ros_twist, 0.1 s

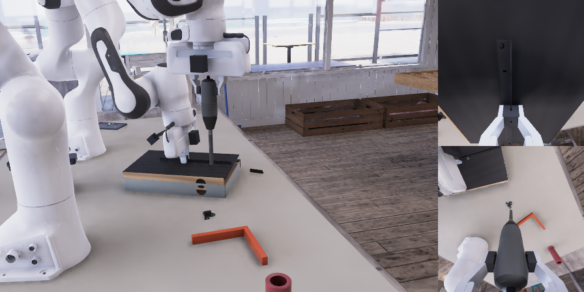R 430 -270 322, 0 0 -100, 78 -63 0, 38. L 390 -32 75, 10 -3 -99, 45 89 2, 0. Camera 260 -1189 486, 19 93 -31, 98 -21 -4

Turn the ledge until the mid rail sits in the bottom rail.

right_twist: {linear: {x: 0.000, y: 0.000, z: 0.000}, angular: {x: 0.00, y: 0.00, z: 0.00}}
right_gripper: {position: 0.000}
left_twist: {linear: {x: 0.001, y: 0.000, z: -0.016}, angular: {x: 0.00, y: 0.00, z: 0.00}}
left_gripper: {position: 0.000}
